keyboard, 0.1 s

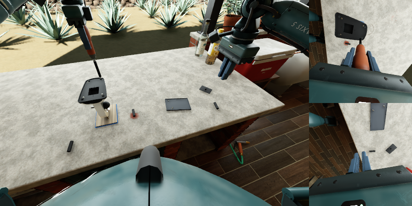R 261 251 380, 0 100 -1, -21 1 98, 10. L -260 176 482, -2 100 -1, -27 1 96, 34. Base. Camera 539, 0 73 68, 100 0 0

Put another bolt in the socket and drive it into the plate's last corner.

L> a1 f1 s1 x34
